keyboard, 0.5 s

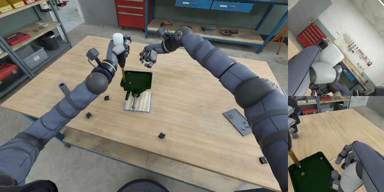R -2 387 523, -46 85 -27, -52 0 86, 7, tips 17 31 107, 18 62 108, 6 43 74, -10 40 66, -22 39 59. L -41 250 489, 86 -9 50, 50 18 -85, 0, tips 37 -65 102, 19 -35 73, 5 -33 73, -8 -28 69, -21 -28 67. Base. Head 7 50. Camera 636, 0 77 64, 100 0 0

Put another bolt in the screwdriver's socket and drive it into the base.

L> a1 f4 thumb -1 1 2 middle 1 0 0 ring -2 0 0
